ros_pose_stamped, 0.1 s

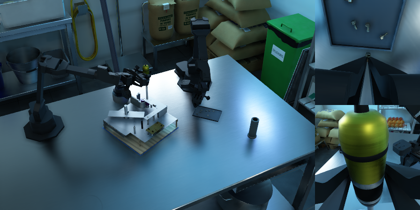R 213 85 272, -30 89 -34, 95 32 1, 34. L 303 330 48, -20 -14 -97, 69 -72 -4, 2. Camera 1635 -504 1308, -71 32 -63, 42 91 -1
right_pose: {position: {x: 0.2127, y: 0.0849, z: 0.2720}, orientation: {x: -0.475, y: -0.665, z: -0.338, w: 0.467}}
right_gripper: {position: 0.0342}
left_pose: {position: {x: 0.3032, y: 0.3303, z: 0.0479}, orientation: {x: 0.920, y: 0.373, z: -0.119, w: 0.028}}
left_gripper: {position: 0.0018}

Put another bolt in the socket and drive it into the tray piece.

right_pose: {position: {x: 0.2128, y: 0.0848, z: 0.2719}, orientation: {x: -0.476, y: -0.665, z: -0.337, w: 0.467}}
right_gripper: {position: 0.0293}
left_pose: {position: {x: 0.2895, y: 0.3201, z: 0.0531}, orientation: {x: 0.862, y: 0.480, z: -0.162, w: 0.023}}
left_gripper: {position: 0.0000}
